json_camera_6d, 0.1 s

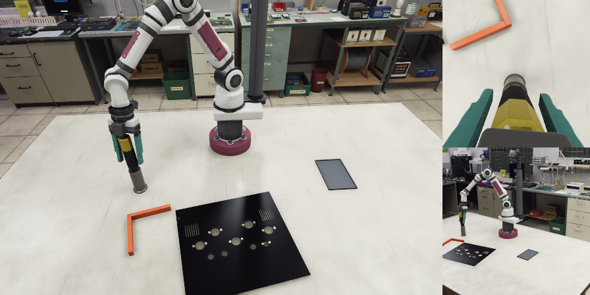R -285 36 840, 0 89 46, -98 -10 18, 57. Camera 675, -3 -78 -62
{"arm": {"position": [-0.285, 0.036, 0.840], "rotation": [-0.205, 0.450, -0.869, -0.979, -0.096, 0.181], "gripper": 0.057}}

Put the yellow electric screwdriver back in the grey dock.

{"arm": {"position": [-0.285, 0.036, 0.840], "rotation": [-0.204, 0.450, -0.869, -0.979, -0.098, 0.179], "gripper": 0.063}}
